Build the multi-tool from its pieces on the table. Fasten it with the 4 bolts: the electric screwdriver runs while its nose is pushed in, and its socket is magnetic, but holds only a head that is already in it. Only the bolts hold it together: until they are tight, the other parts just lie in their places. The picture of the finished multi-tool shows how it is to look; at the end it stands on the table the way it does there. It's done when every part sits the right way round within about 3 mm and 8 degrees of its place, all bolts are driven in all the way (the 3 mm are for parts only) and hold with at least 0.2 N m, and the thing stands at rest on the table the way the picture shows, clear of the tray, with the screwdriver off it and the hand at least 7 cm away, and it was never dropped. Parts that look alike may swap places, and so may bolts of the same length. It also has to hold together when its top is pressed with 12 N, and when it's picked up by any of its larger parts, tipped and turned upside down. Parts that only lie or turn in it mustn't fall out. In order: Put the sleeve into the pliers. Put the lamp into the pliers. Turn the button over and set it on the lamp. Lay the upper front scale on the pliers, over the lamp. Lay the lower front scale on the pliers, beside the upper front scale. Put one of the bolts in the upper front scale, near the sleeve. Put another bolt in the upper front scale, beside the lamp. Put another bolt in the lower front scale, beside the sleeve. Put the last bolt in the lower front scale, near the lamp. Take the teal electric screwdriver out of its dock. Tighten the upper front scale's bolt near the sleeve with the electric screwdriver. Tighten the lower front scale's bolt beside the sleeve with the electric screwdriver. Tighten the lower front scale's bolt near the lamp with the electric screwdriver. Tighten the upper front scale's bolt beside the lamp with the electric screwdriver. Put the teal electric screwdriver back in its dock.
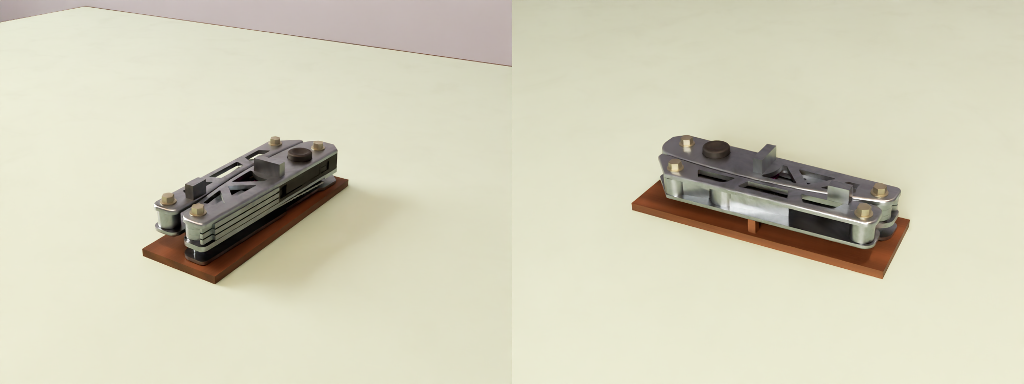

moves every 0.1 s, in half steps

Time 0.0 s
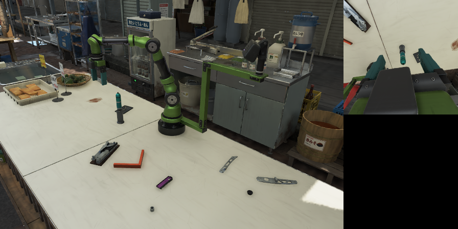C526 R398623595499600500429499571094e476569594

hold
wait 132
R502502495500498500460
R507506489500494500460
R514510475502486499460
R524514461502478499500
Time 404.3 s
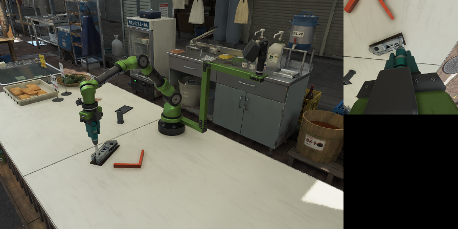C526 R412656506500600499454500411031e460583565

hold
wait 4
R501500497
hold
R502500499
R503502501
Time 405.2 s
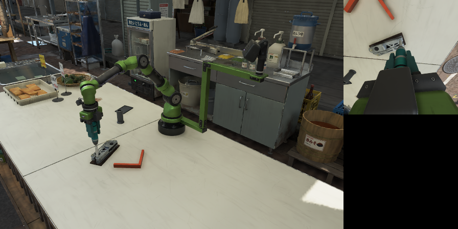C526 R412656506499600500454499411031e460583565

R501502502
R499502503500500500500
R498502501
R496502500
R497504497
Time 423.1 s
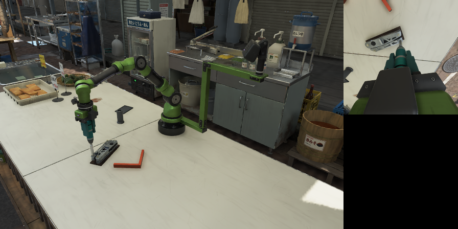C526 R405656508500600499454499411031e457586565

R499502498
hold
hold
hold
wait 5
R500506500
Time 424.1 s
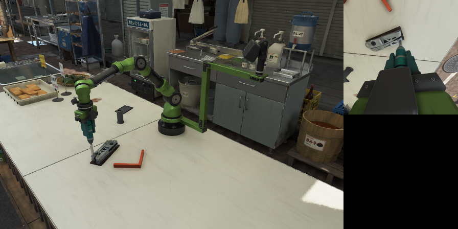C526 R406656508499600500454500411031e457586565

R499510498
R499512498
hold
R500510500
R500510500
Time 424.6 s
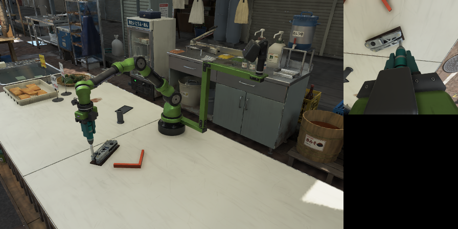C526 R406657508499600500454500411031e457586565

R500510500
R500512500
hold
R500512500
hold
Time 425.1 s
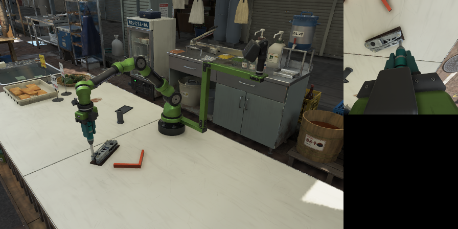C526 R406657508499600500454500411031e457586565

hold
hold
hold
hold
hold
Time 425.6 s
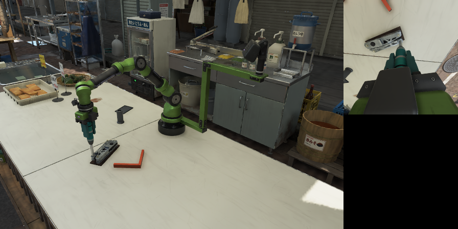C526 R406657508499600500454499411031e457586565

R500510500
hold
R500510500
hold
R498510501
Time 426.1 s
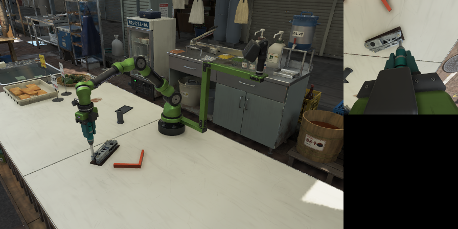C526 R406658508499600500454499411031e457586565

hold
R498510501
hold
R498510501
hold
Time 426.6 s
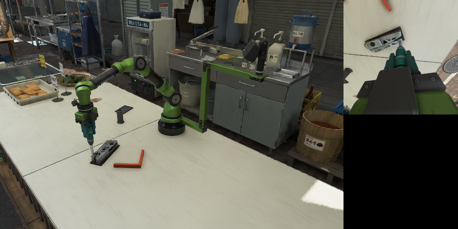C526 R406658508499600500454499411031e457586565

R500510500
R500510500
hold
R500510500
hold
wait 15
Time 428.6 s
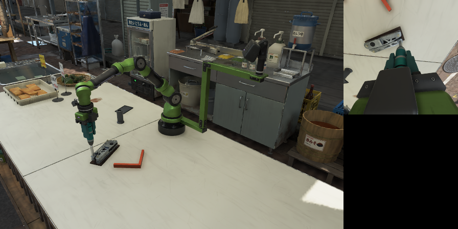C526 R406658508499600500454499411031e457586565

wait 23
R500506500
R502500499
R502488499
R502478499
R502470506
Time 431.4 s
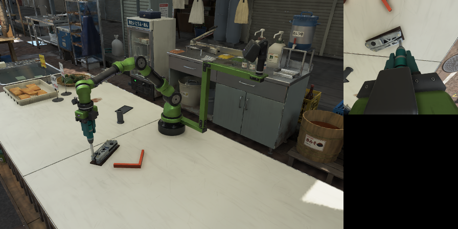C526 R406655508499600500454499411031e458585565

R504468516
R509476531
R518486547
R520492559
R525496565
